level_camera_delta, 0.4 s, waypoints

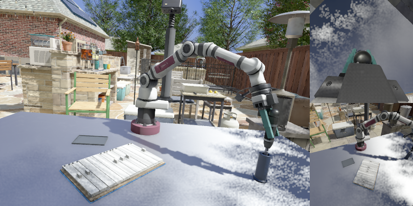R 424 213 625, 26 90 -36, -81 0 -59, 31. Camera 396, 2 21 98, 100 -7 0

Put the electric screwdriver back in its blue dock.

R499530500500500500469
